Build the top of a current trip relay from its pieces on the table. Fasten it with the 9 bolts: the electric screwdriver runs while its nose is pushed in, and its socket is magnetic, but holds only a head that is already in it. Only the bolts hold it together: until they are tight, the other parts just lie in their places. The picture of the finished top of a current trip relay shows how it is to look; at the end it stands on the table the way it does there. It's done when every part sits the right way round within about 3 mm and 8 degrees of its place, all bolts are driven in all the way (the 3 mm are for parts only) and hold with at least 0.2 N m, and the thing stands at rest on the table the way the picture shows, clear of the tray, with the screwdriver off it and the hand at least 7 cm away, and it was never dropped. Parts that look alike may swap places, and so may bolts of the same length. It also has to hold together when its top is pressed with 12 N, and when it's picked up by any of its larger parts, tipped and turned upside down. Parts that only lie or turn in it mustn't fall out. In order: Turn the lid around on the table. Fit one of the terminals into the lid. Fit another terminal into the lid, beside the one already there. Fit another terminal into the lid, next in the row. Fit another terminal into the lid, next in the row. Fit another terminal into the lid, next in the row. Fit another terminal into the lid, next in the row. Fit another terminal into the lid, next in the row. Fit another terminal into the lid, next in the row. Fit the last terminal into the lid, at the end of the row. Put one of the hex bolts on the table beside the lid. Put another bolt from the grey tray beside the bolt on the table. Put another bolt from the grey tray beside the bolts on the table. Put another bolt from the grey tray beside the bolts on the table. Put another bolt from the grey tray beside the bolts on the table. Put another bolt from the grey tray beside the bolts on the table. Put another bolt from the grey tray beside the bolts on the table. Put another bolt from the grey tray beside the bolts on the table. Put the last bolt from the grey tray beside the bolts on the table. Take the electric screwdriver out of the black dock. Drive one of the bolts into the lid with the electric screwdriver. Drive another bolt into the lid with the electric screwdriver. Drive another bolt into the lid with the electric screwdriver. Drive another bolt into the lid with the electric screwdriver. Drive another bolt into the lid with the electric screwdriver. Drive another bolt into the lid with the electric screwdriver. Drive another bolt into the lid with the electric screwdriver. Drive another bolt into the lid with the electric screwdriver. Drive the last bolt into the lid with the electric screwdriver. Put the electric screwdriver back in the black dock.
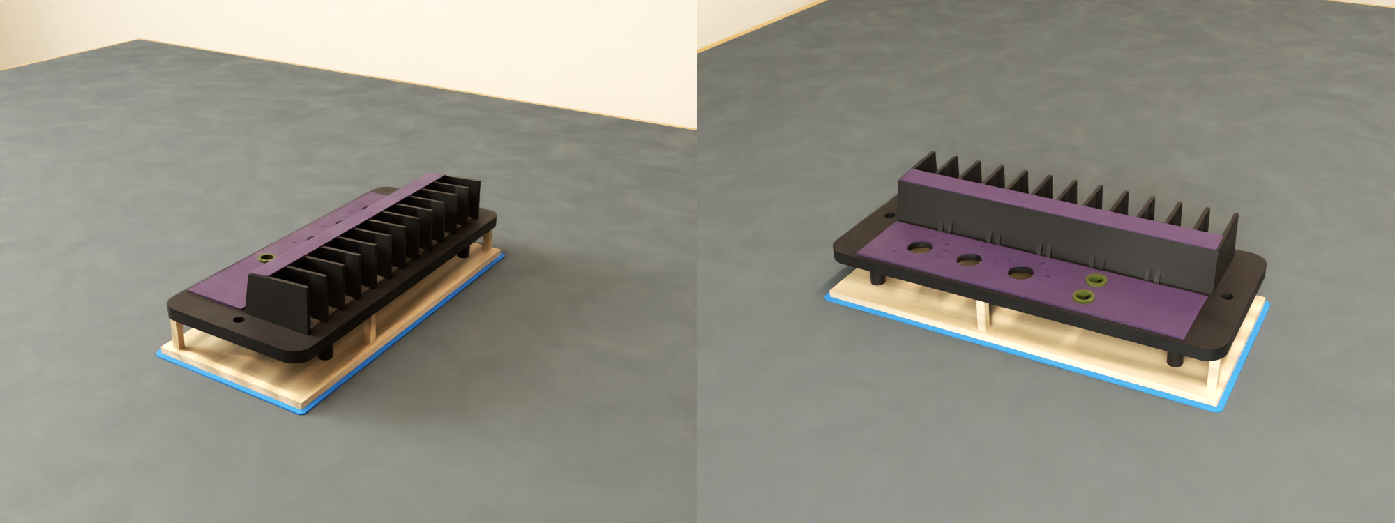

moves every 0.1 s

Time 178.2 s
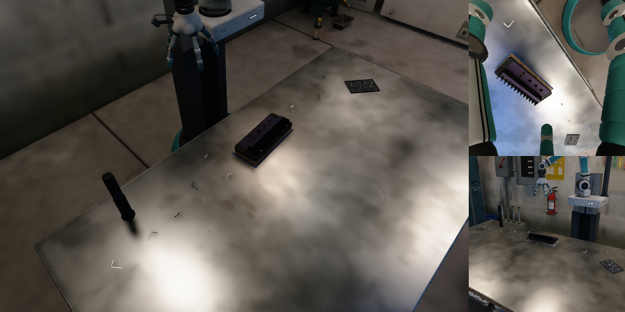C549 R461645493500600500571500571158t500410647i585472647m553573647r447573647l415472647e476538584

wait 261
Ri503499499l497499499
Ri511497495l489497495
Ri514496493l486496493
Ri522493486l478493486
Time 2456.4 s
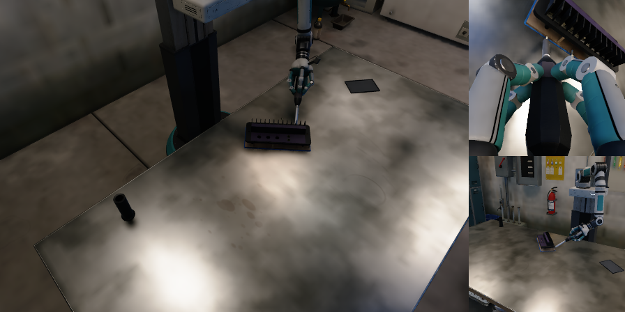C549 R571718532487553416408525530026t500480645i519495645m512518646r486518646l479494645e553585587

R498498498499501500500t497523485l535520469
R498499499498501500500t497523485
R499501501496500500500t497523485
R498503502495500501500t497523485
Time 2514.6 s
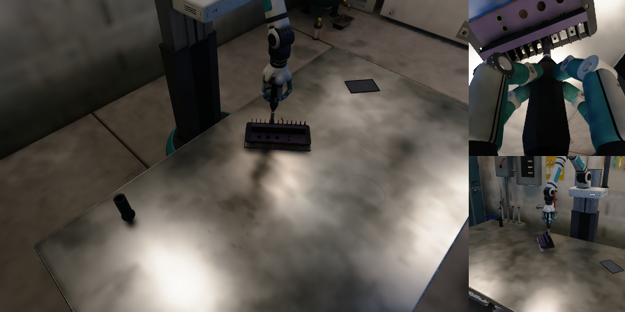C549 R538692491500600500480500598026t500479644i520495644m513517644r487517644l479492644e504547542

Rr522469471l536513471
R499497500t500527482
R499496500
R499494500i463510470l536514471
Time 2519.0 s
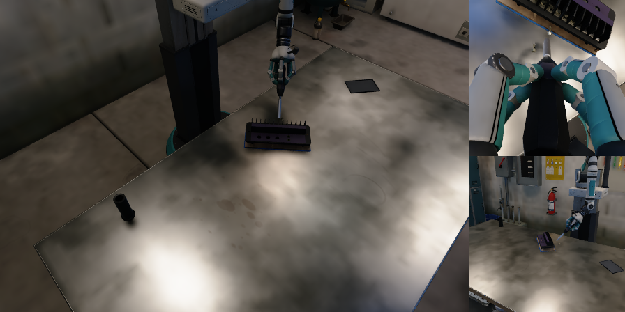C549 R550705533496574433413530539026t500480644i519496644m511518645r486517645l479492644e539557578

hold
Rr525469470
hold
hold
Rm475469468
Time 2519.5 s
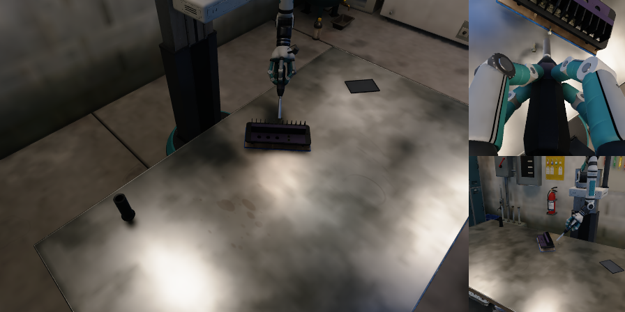C549 R550705533496574433413530539026t500480644i519496644m511518645r486518645l479493644e539557578

hold
R498498500
Rl535517470
Rr525469469
hold
Ri463507470
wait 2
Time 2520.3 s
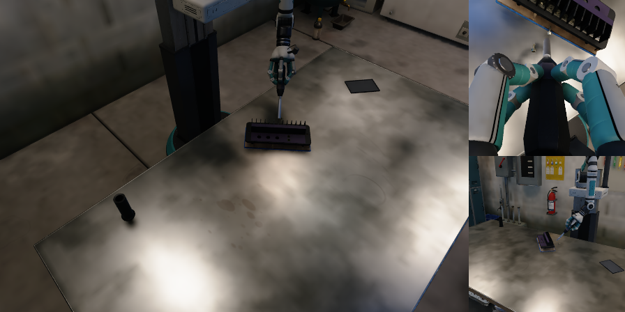C549 R549705533496574433413530539026t500480644i519495644m512518645r486518645l479493644e539557578

hold
Ri463507471m474469468
hold
hold
hold
hold
hold
hold
Rl535517470
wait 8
Rt500525482
hold
hold
Rt500525483i464507471r525469468
Rm473469467
hold
hold
hold
hold
hold
Ri464507472
hold
R498499498
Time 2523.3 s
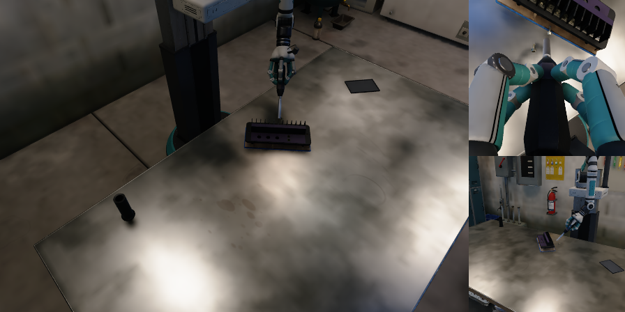C549 R549705533496574433413530539026t500480644i519495644m512518645r486518645l479493644e539557578

R498499496
R497499492
R497499489
R497500488
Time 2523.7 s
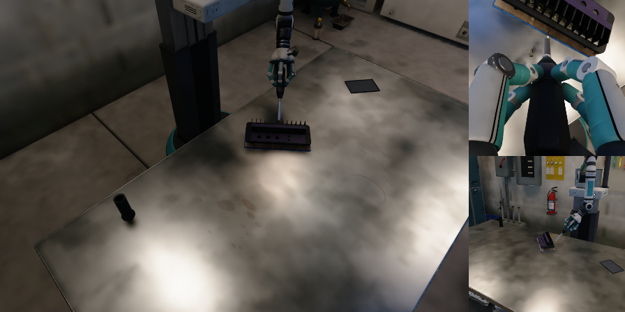C549 R549705529496575433413530539026t500480644i519495644m512518645r486518645l479493644e538558575

R497501489
R497501489
R498501490
R498501492
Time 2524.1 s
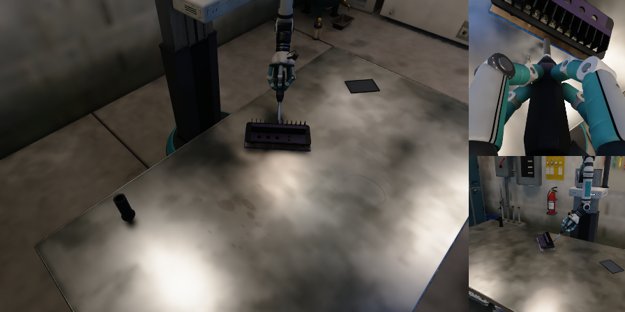C549 R548707525496575433413530539026t500480644i519495644m512518645r486518645l479493644e538559571

R498501495
R498500496
R498500497r526468467
hold
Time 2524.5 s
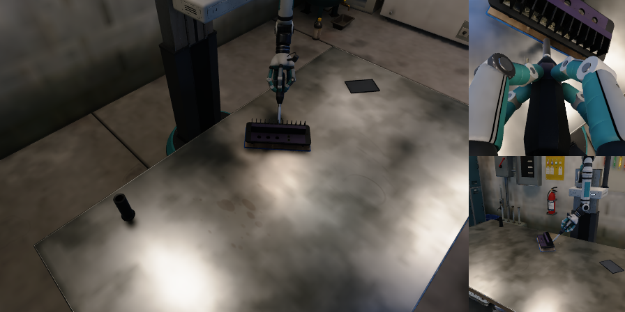C549 R548707523496574433413530539026t500480644i519495644m512518645r486518645l479493644e538560570

hold
R499498500r525469468
hold
Rm473470466
Rr526468467
hold
Rt500524484r526469468
Rr525469468l535518469
hold
Rr526468467
hold
Rr526469468
Ri464507473m472470466r525469468
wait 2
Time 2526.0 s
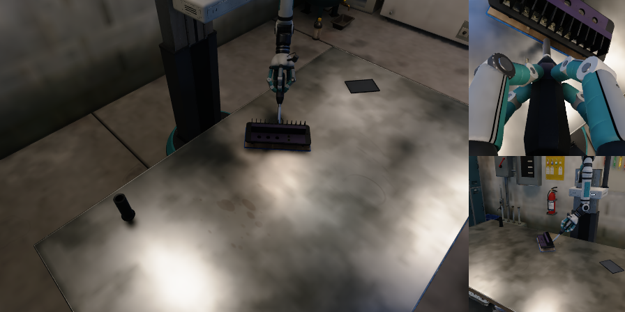C549 R548708523496574433413530539026t500480644i519495644m512518645r486518645l479493644e538560570

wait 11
Ri465507473
hold
R499499500
R499500499
R499501499
R499502499
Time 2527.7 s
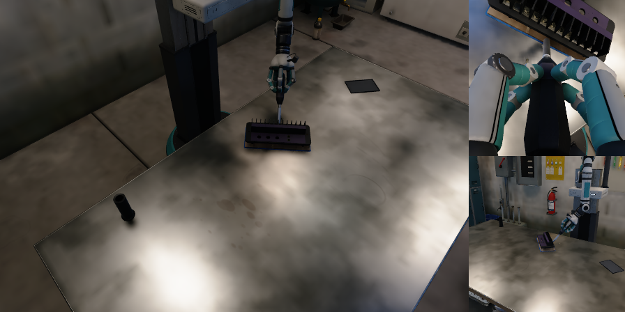C549 R548708523496574433413530539026t500480644i519495644m511518645r486518645l479493644e538561569

R499502499
R499501500
R499500501r526468467
R498499502l536517469
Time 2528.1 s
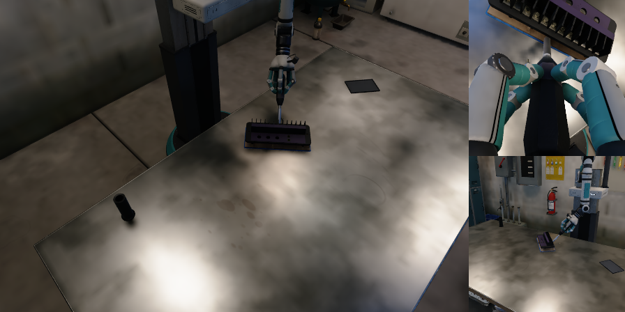C549 R549709522496574433413530539026t500480644i519495644m511518645r486518645l479493644e539562569

R498499503
R497499503
R498499504t500524485
R498499504
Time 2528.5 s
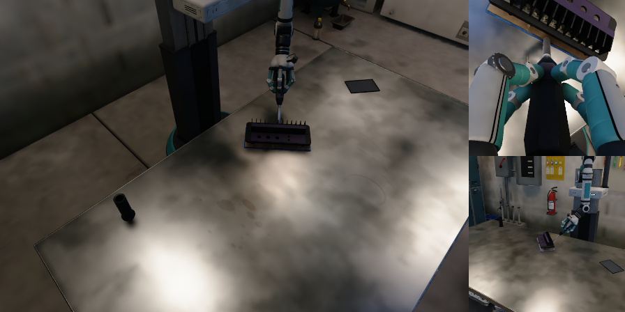C549 R548709523496574433413530539026t500480644i519495644m511518645r486518645l479493644e539562570

R498499504m472470465
R498499503
R498498502
R498497501
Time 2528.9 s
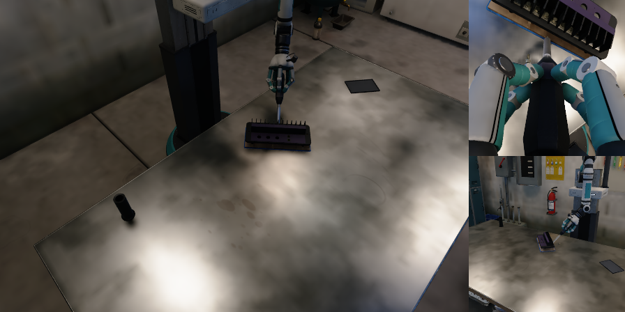C549 R548709525496574433413530539026t500480644i519495644m511518645r486518645l479493645e539562571

R499496500
R500495500
R500492502
R499491505
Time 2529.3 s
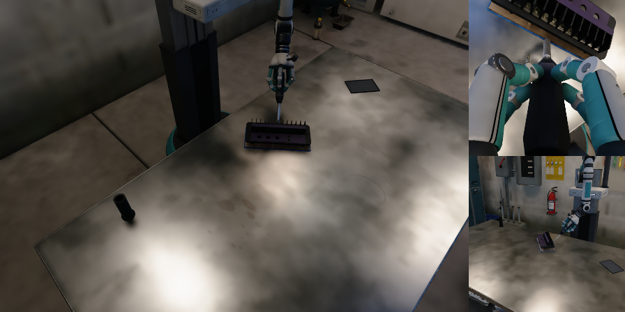C549 R548708525496574433413530539026t500480644i519495644m511518645r486518645l479493645e538560571

R499492509l536518469
R500495512
R501497515
R501498516
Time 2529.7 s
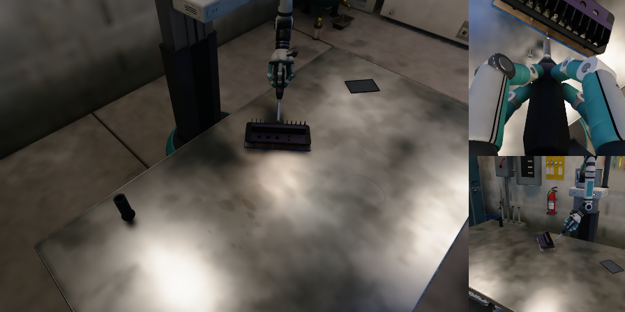C549 R549706530496574433413530539026t500480644i519495644m511518645r486518645l479493645e539558575

R500498513r525469468
R499498509
R498498504r526469467
Rr526468467
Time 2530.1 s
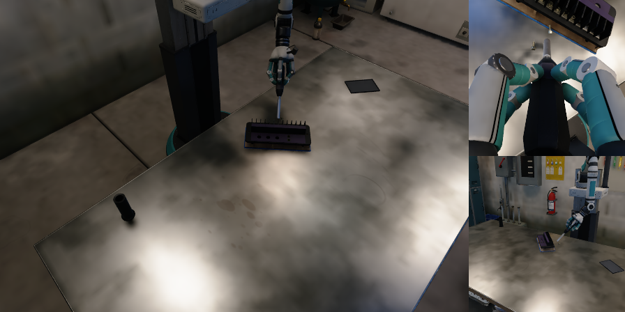C549 R549706534496574433413530539026t500480644i519495644m511518645r486518645l479493645e539558579

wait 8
Rm471470465
hold
Ri465507474r525469468
hold
hold
Rr526469467
hold
hold
Rr526469468
hold
hold
hold
hold
hold
Rt500523485
hold
hold
Rr526469467
hold
hold
hold
hold
hold
hold
Rl535519469
hold
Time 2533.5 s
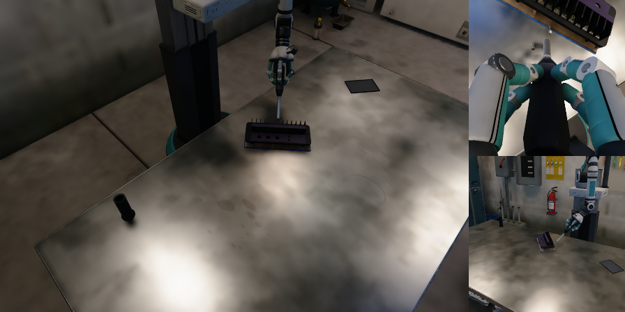C549 R549706534496574433413530539026t500480644i519495644m511518645r486518645l479493645e539558579

Rr526469468
hold
Ri466507474
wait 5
R498498498
R496498495
R495498491
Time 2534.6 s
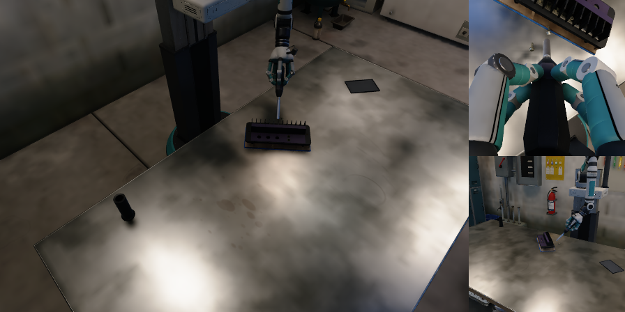C549 R548706533496574433413530539026t500480644i519495644m511518645r486518645l479493645e539558578

R494498489r526469467
R493498487
R493499487
R493499488
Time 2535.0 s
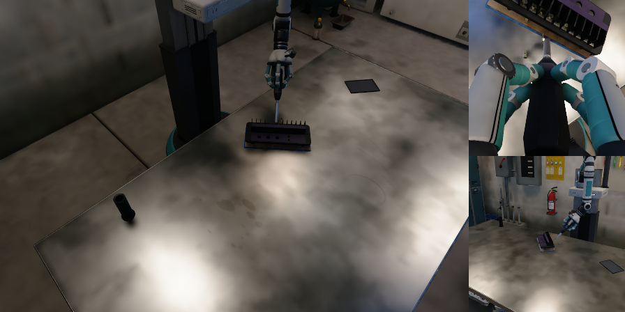C549 R546706527496575434413530539026t500480644i519495644m511518645r486518645l479493645e538558573

R494499489r526469468
R496501491
R497504492
R498505494r526469467
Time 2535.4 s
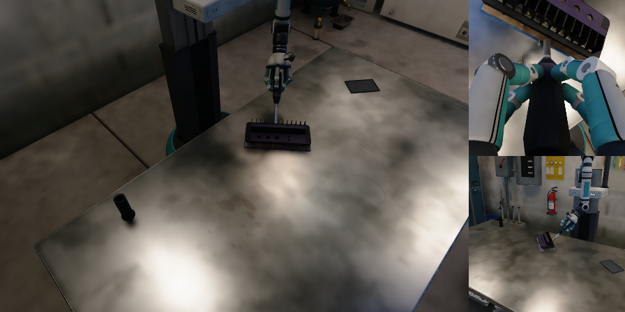C549 R545707523496575433413530539026t500480644i519495644m511518645r486518645l479493645e537559569

R499505496
R500503497
R500501498r526469468
R501500499
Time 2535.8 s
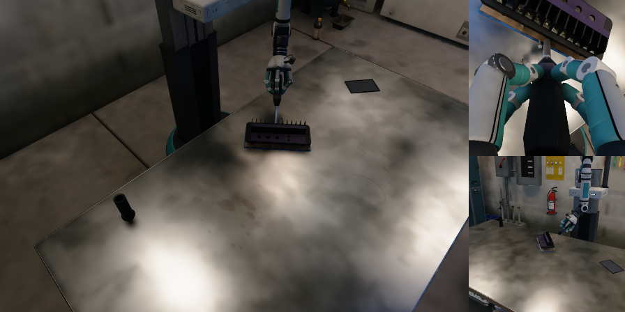C549 R545709522496574433413530539026t500480644i519495644m511518645r486518645l479493645e538561568

R502499500
R502499500
R502499501
R502499501r526469467
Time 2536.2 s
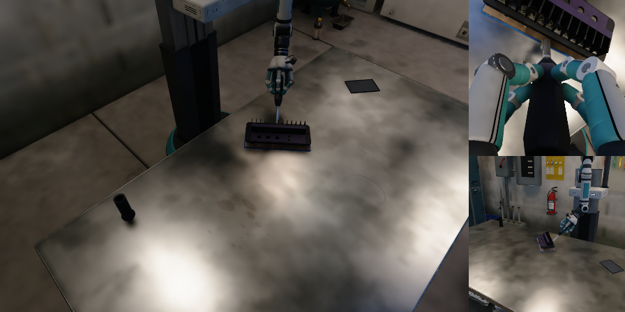C549 R547710522496574433413530539026t500480644i519495644m511518645r486518645l479493645e538562568

R502498500
R502498500
R502498500r526469468
R501499501
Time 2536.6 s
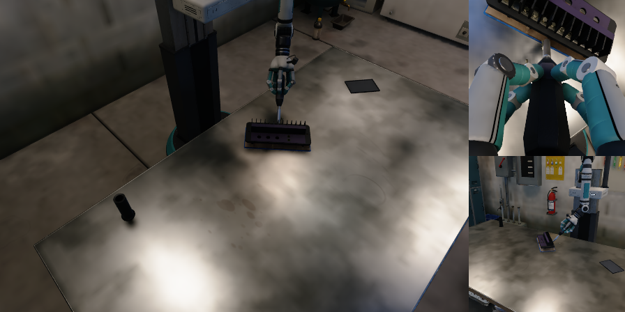C549 R548710522496574433413530539026t500480644i519495644m511518645r486518645l479493645e538562568

R501499501
R501499501r526469467
R502499501
R501498502
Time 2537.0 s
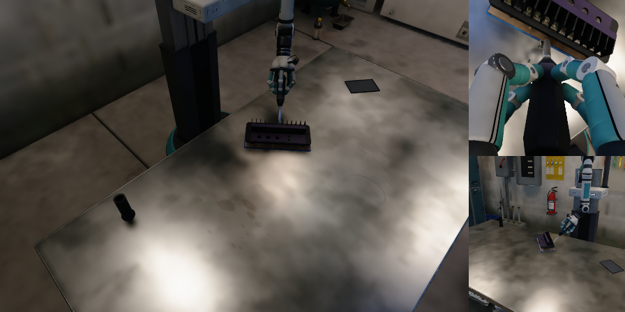C549 R549710522496574433413530539026t500480644i519495644m511518645r486518645l479493645e539562569

Rr526469468
R498496502
R497494503
R497492505r526469467
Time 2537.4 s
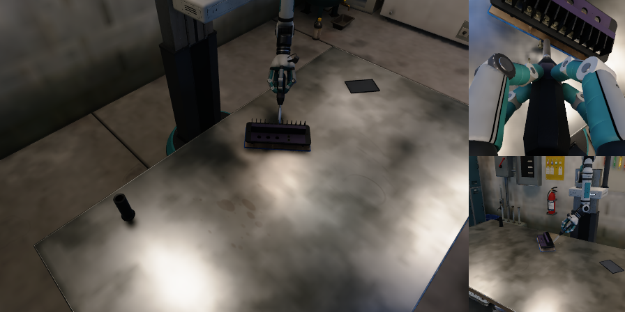C549 R549709523496574433413530539026t500480644i519495644m511518645r486518645l479493645e539561570

R498491506
R499491508
R499492510i466506475r526469468
R500495513500500501500
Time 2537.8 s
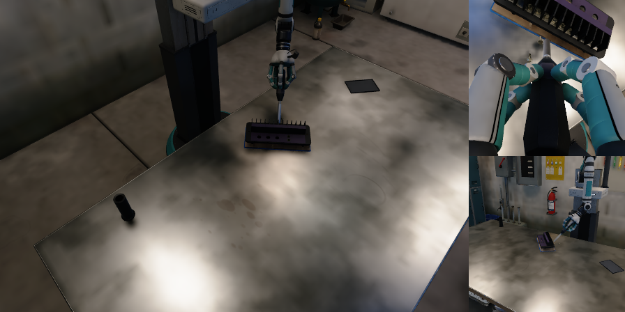C549 R549706527496574433413530539026t500480644i519495644m511518645r486518645l479493645e538558573

R501496515
R501497513r526469467
R500498509
hold
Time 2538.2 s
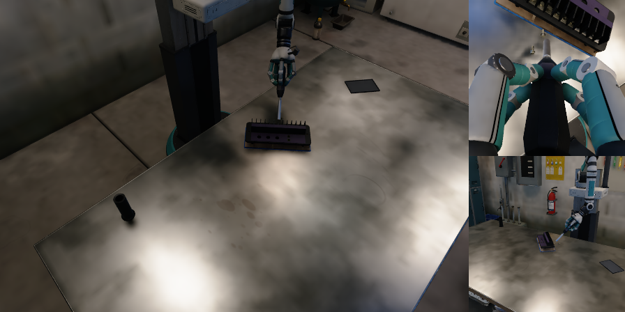C549 R550705532495574433413529539026t500480644i519495644m511518645r486518645l479493644e539558577

R499498501
hold
hold
Ri466507475
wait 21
Rt499523485i467507475
Rt499523485
Rt499523485
Rt499523485
Rt499523485
Rt499523485
Rt499523485
Rt499523485
Rt499523485
Rt499523485
hold
hold
hold
hold
hold
hold
hold
hold
hold
R498499498
